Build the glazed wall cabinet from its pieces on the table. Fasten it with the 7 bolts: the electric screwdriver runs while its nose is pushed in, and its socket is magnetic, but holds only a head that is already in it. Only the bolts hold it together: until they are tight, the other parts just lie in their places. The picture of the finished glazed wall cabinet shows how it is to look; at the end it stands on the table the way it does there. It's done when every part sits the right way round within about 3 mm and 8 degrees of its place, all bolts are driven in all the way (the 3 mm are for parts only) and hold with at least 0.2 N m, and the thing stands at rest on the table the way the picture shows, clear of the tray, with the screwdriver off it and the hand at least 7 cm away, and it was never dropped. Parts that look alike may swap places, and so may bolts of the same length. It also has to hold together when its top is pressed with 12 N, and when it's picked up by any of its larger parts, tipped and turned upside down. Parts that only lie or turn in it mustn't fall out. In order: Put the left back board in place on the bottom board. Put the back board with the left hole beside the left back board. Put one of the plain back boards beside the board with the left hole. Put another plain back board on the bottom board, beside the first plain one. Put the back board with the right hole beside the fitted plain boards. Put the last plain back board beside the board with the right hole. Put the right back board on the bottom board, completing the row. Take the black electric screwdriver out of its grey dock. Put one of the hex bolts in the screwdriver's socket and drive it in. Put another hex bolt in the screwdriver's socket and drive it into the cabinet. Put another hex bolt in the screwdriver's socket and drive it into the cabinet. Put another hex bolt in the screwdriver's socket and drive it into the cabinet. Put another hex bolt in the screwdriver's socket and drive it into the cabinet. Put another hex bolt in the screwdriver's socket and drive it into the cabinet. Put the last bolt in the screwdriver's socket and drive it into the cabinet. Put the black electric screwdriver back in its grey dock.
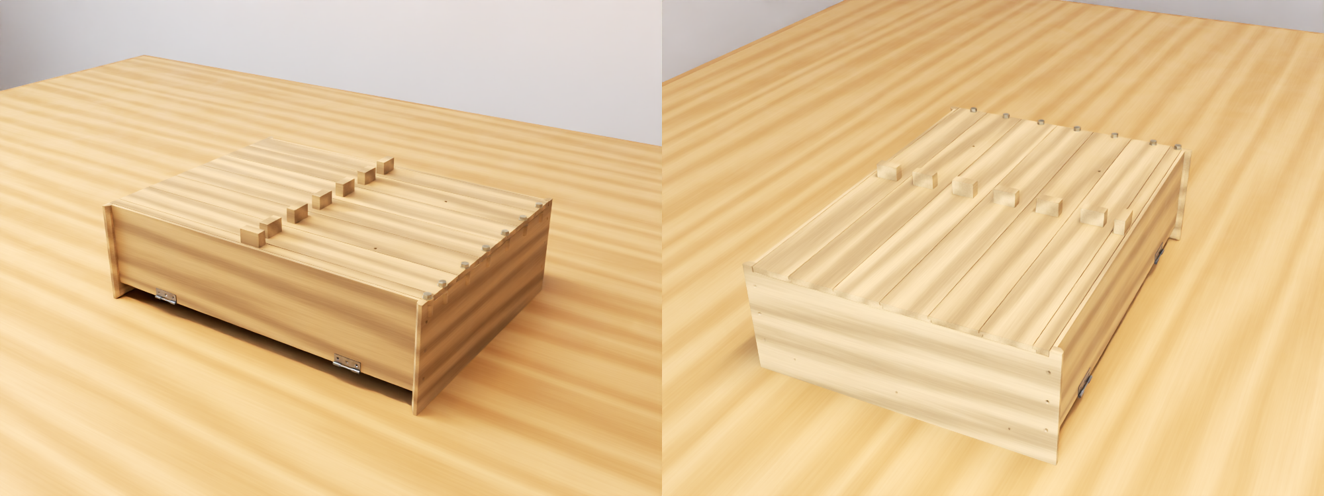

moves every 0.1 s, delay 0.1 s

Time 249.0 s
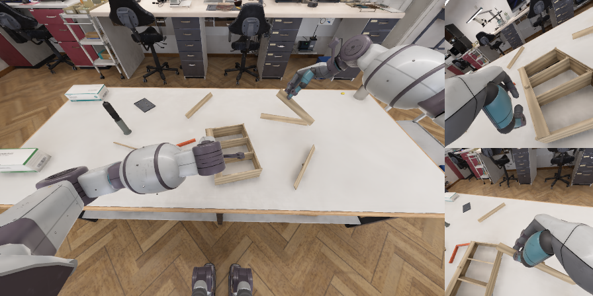C554 R572606400444575464480530593000t522547653i531566655m506568654e646565287 L486646339499600507527507404010t524463633i526421636m509445593e382616293

R446487489515489508500e498511498 L494491512497502494500
R446490487516490508500 L491487518496504490500
R446492483516491509500 L488482525494505487500
R445495480516491509500 L486479530492506484500
R445497478516491509500e498518497 L485476534491507482500
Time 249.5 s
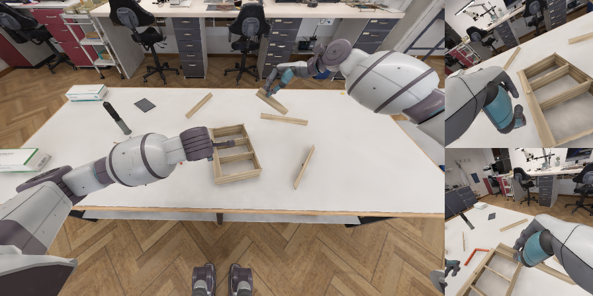C554 R545601395440576474461500592000t522548653i531566655m506568654e645573287 L483640348513599499522496402010t524463633i526421636m509445593e372610290

R445499477516492508500 L484474535491507481500e471476490
R446502475515492508500 L484475535491507482500
R447502473515492508500 L484474536492507482500
R450505472515491508500 L484477535492507481500
R452507470514492508500 L484478535492506481500
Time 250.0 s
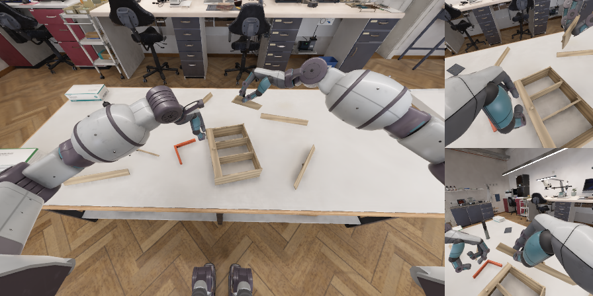C554 R518600383434574486450471581000t522548653i531566655m506568654e642583286 L477627364540590480505476403010t524463633i526421636m509445593e361600287

R452508468514492508500e488528498 L485478535492506482500
R452509467514492508500 L486479534492506482500
R453510467514492507500 L490482529493505484500
R455512466513492507500 L495489522494504487500
R458512467512493506500e481533496 L502497512496503491500
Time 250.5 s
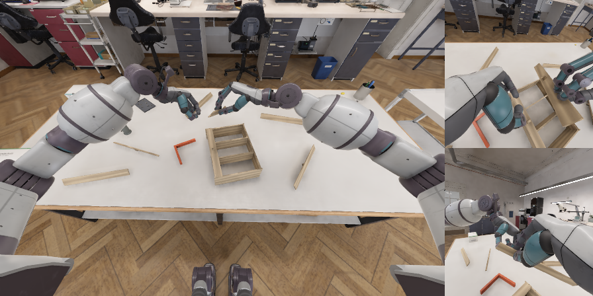C554 R493604368427568494444446563000t522548653i531566655m506568654e634598285 L472617379560571464486464408010t524463633i526421636m509445593e363599289

R462512470511494506500 L505503505497502495500
R471508478509495505500 L508506499
R480507483506496503500 L507506497500500499500
R490503491503498502500 L504504497
R496502495501499501500
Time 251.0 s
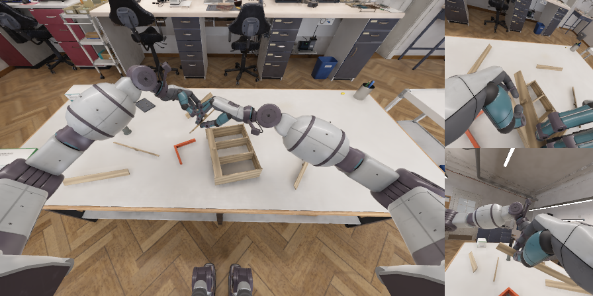C554 R478608356423564498444433549000t522548653i531566655m506568654e627609283 L475618380564566459481462409010t524463633i526421636m509445593e365601290

Re500499501
Rt504518493
R500500501
hold
Rt503518494i498488495
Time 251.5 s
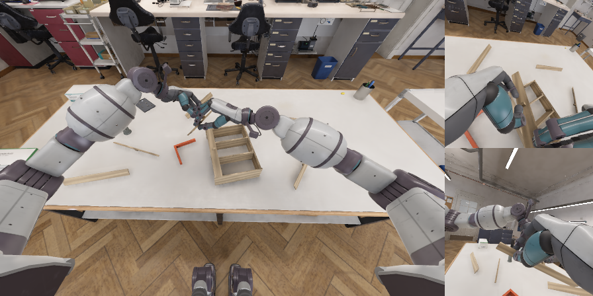C554 R477609356422563498444433548000t522548653i531566655m506568654e627609283 L475618380564566460482462409010t524463633i526421636m509445593e365601290

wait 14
Rt503518494
hold
hold
hold
hold
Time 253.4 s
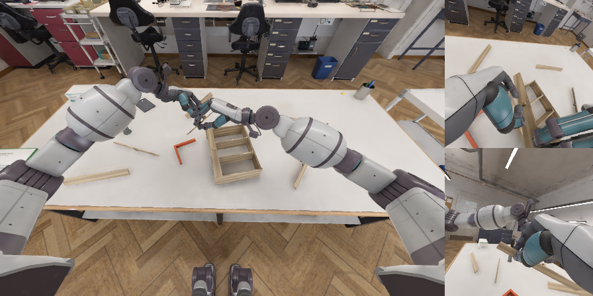C554 R477609356422563498444433548000t522548653i529567655m506568654e627609283 L475618380564566460482462409010t524463633i526421636m509445593e365601290

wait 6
Rm500495498
hold
L502501500499500500500
L503503499
L505504498498501500500
Rt502518494 L505504497
L505504497498500500500
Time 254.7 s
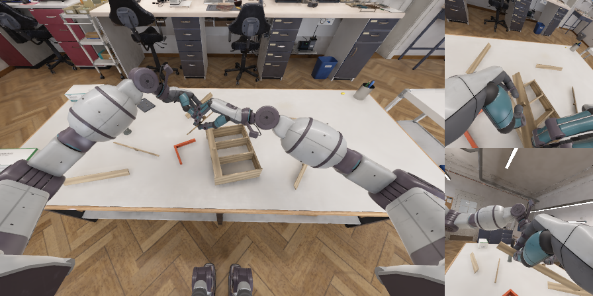C554 R477609356422563498444433548000t522548653i529567655m506568654e627609283 L476619379564565458481460410010t524463633i526421636m509445593e366602291

L504504497
L504504498
L504503498
L504504498
L504504497
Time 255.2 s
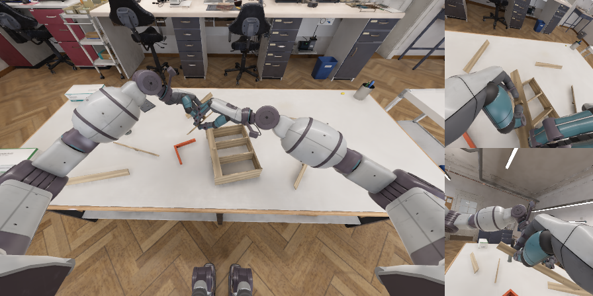C554 R477609356422563498444433548000t521548653i529567655m506568654e627609283 L478621378564564457481459411010t524463633i526421636m509445593e367603290

L504504497
L504503497
L503503499
hold
L500501500
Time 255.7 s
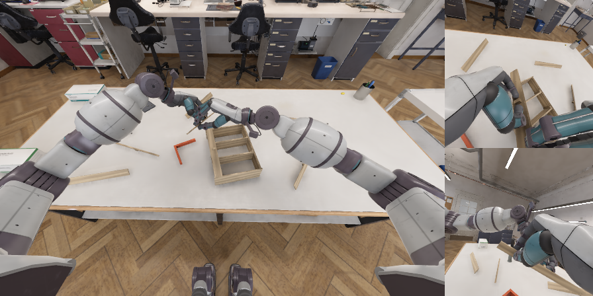C554 R477609356422563498444433548000t521548653i529567655m506567654e627609283 L480623377564564457481459411010t524463633i526421636m509445593e367604290

Lt500499500i500502500
Lt500495500i501505500
Li501505500
Li501505500
Lt500497500i500505500
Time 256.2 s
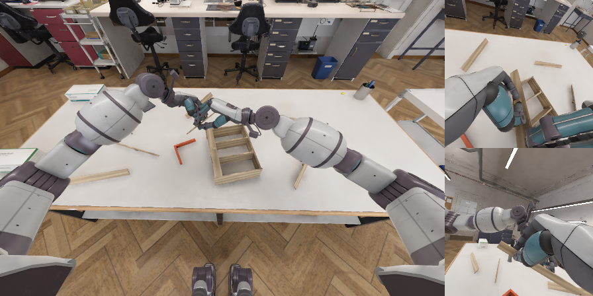C554 R477609356422563498444433548000t521548653i529567655m506567654e627609283 L480623377564564457481459411003t524459633i527426636m509445593e367604290

Li500505500
Lt500497500i500505500
Lt500496500i500500499
Lt500496500
Lt500500499i500502499
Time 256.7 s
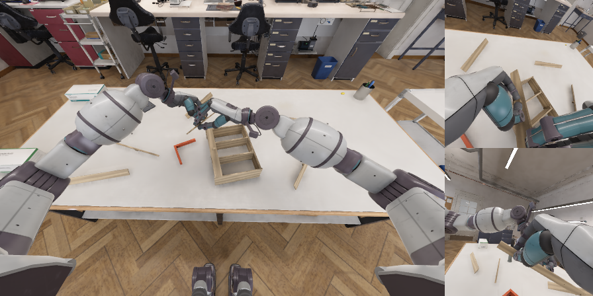C554 R477609356422563498444433548000t521548653i529567655m506567654e627609283 L480623377564564457481459411000t524454634i527429635m509445593e367604290

Lt500500499i501505499m500500499
Lt500498498i501507498m500501496
Lt501496498i501507497
Lm500500496
Lt501495498m500500496
Lm500500496
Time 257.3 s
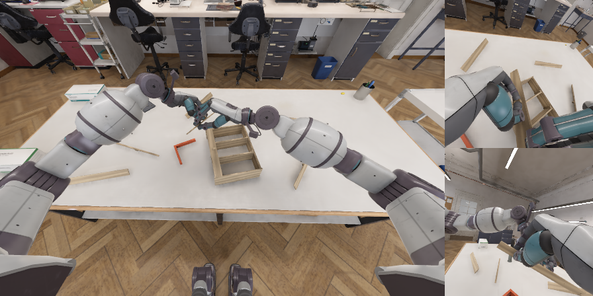C554 R477609356422563497444433548000t521548653i529567655m506567654e627609283 L480623377564564457481459411000t524455633i527432635m509446588e367604290

Lm500500496
Lm500500496
Rt501518493 Lm500500496
Lm500500496
Lm500499497
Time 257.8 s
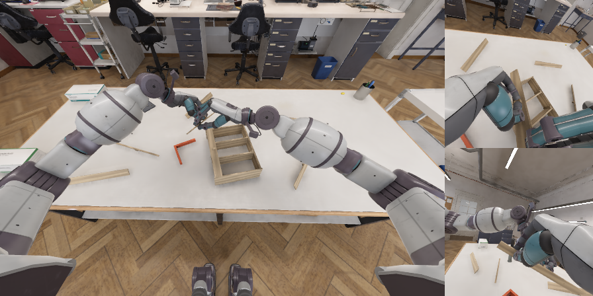C554 R477609356422563497444433548000t521548653i529567655m506567654e627609283 L480623377564564457481459411000t524455633i527431635m509446582e367604290

hold
Lm500499499
Lm500499499
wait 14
Rt500509497i500493498m500498499
Rt501500500i500499500m500499500
Rt500499500i500501500m500501500
hold
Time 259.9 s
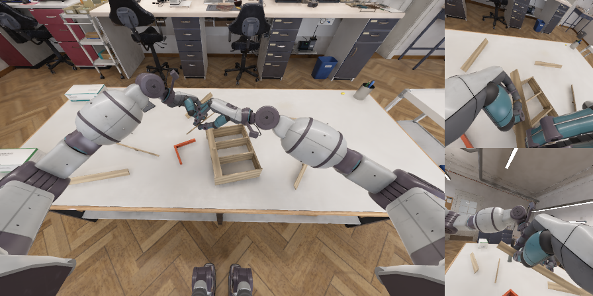C554 R477609356422563498444433548002t522546653i529568655m506568654e627609283 L480623377564564457481459411000t524455633i527432635m509444579e367604290

Rt499500500i500501500m500501500
Rt500499500i500501500m500502500
Rt500497500i500503500m500503500
Ri500503499
Rt500499500i500502500
Ri500502500
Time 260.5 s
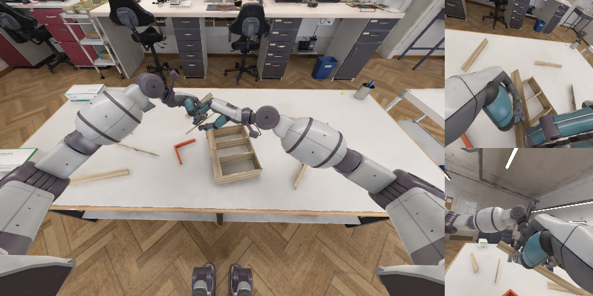C554 R477609356422563498444433548009t522543653i529572655m506572654e627609283 L480623377564564457481459411000t524455633i527432635m509444579e367604290

R502499500t500498500i500503500m500503500
R505496500t500495500i500506500m500506500
R510492500t500494500i500506500m500507500
R515488500
R519486500m500502500
R520484501
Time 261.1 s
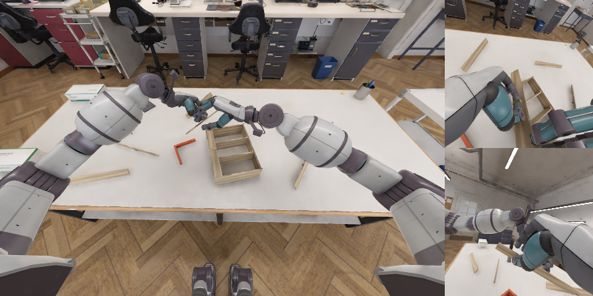C554 R482605356422563498444433548021t521538653i529579655m506579654e631607281 L480623377564564457481459411000t524455633i527432635m509444579e367604290

R518486501
R513489501 Li501505498
R508495500
hold
hold
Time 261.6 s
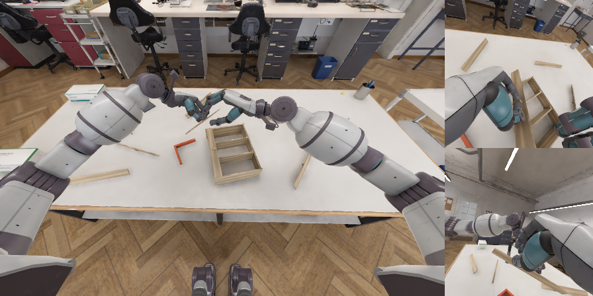C554 R489600356422563498444433548021t522537653i529579655m506579654e634605279 L480623377564564457481459411000t524455633i527432636m509444579e367604290

hold
R500500500
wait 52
Lt502495498
hold
hold
R502500501 L500499500500500501500t501495498
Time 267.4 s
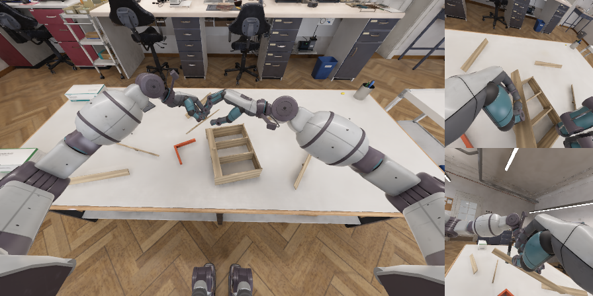C554 R489600356422563498444433548021t522537653i529579655m506579654e634605279 L480623377564564457481459411000t525455633i527432636m509444579e367604290

R507501503500501498500 L502498499501499502500e498494502
R516503506500501496500 L504496497503498504500
R526504509499502493500e516480497 L507494494505497508500
R535506513499503491500 L509494492506496511500
R544506517499504489500 L512494491507495513500
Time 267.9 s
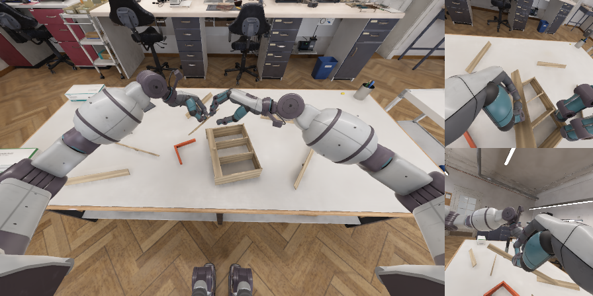C554 R499602359428569499440438550021t522537653i529579655m506579654e640599277 L482621375559573464489463408000t525455633i527432636m509444579e366601292

R550509518498504488500e523470490 L513498489508494515500
R552509518498504487500 L515501488509493516500
R551508517498504487500 L515505488509493516500
R549510517499504487500 L514510489509493516500
R549511518499505487500 L513515489509493517500
